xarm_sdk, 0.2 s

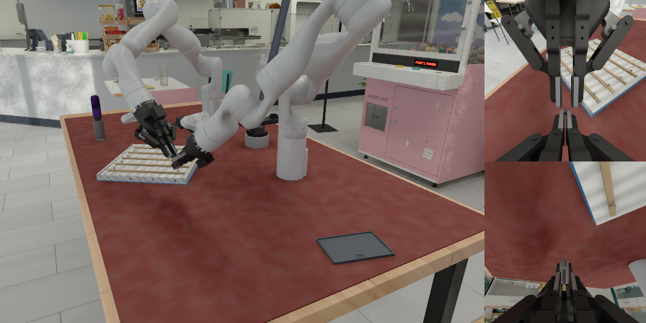R 454 271 138, -27 58 -76, -91 -42 0, 12. L 439 309 105, 32 -70 -64, -91 -42 0, 2. Camera 730 1251 489, -44 -82 -36, -88 47 0
right.set_servo_cartesian([454.4, 271.0, 137.6, 180.0, 40.1, -64.9])
right.set_gripper_position(121)
left.set_servo_cartesian([438.6, 309.1, 105.2, 179.6, -50.3, -64.7])
left.set_gripper_position(17)

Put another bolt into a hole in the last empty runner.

right.set_servo_cartesian([454.7, 272.8, 134.0, 179.9, 39.4, -65.5])
left.set_gripper_position(0)
